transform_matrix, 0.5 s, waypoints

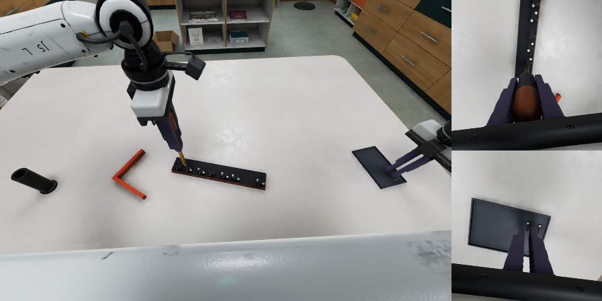R 366 -561 31, 0 0 -100, -96 -27 0, 9. L 419 113 176, 0 0 -100, -100 0 0, 32. Base. Camera 141 -4 523, 56 -3 -83, -5 -100 0
right matrix: 0.274 -0.962 -0.002 0.366 -0.962 -0.274 0.005 -0.561 -0.005 0.001 -1.000 0.031; gripper: 0.009
left matrix: -0.004 -1.000 0.001 0.419 -1.000 0.004 0.000 0.113 0.000 -0.001 -1.000 0.176; gripper: 0.032
base: 0.000 0.000 0.000

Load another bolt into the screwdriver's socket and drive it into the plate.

left matrix: -0.004 -1.000 0.001 0.418 -1.000 0.004 0.000 0.113 0.000 -0.001 -1.000 0.174; gripper: 0.022
